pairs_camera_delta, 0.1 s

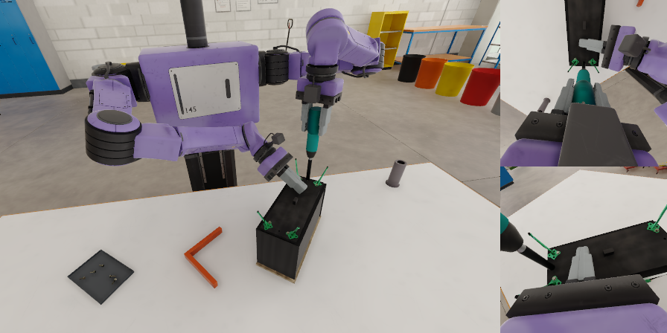R 140 59 630, 71 69 -13, -58 48 -66, 0. L 166 -101 589, 4 83 55, -78 -32 54, 36. Base. Camera 1334, -4 -83 -56

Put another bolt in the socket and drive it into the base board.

R: position x=+1 y=+4 z=+1 rotation rx=+0.6 ry=-0.2 rz=+0.5 | L: position x=+0 y=+6 z=+2 rotation rx=+0.4 ry=-0.1 rz=+0.3 grip=-36 | base forward=+0 left=+0 turn_left=+0.0
